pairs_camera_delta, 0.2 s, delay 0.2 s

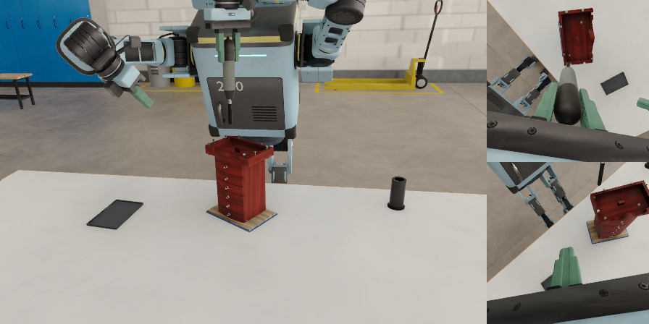R -248 -154 1020, 46 51 72, 73 23 -64, 0. L -40 -277 1047, 1 93 37, -88 18 -44, 32. Base. Camera 575, -4 -92 -38

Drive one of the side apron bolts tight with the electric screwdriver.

R: position x=+1 y=+0 z=+0 | L: position x=-13 y=+15 z=+10 rotation rx=+0.0 ry=-0.1 rz=+0.2 grip=-10 | base forward=+0 left=+0 turn_left=+0.0
